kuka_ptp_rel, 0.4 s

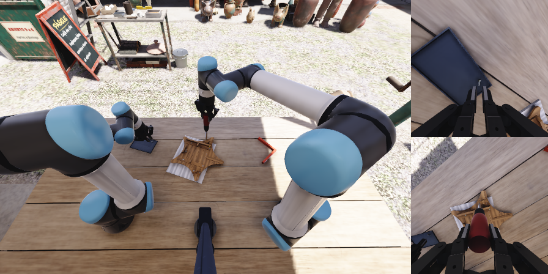R joints 31 13 90 102 89 65, 486 -11 247, -2 1 -100, -57 -82 1, 34. L joints -14 2 137 143 79 -156, 481 343 61, 10 -16 -98, 60 -78 19, 10. Camera -87 -1 855, 59 0 -81, -1 -100 0

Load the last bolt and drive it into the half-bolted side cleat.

R: PTP_REL {A1 0.05, A2 -0.01, A3 0.45, A4 0.44, A5 0.00, A6 0.06}
R: GRIP(0.0)
L: PTP_REL {A1 0.09, A2 0.00, A3 0.12, A4 0.33, A5 0.14, A6 -0.10}
